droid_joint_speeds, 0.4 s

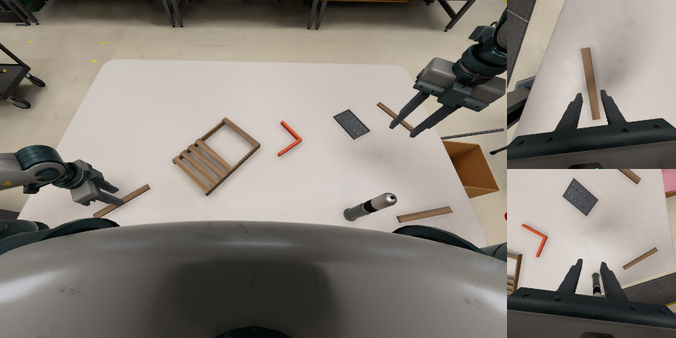R joints 79 76 -71 128 -87 98 82, 438 -405 292, 0 0 -100, -51 -86 0, 44. L joints 41 94 -83 129 -117 56 -10, 292 503 56, 0 0 -100, 81 59 0, 44. Torso joints 760. Base. Camera 114 2 702, 42 1 -91, 2 -100 0

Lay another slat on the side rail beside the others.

[0.00, 0.00, 0.00, 0.00, 0.00, 0.00, 0.00, 0.66, -0.09, -0.11, -0.06, -0.14, -0.12, -0.12, 0.06, 0.65, 0.000, 0.000, 0.000, 0.000]
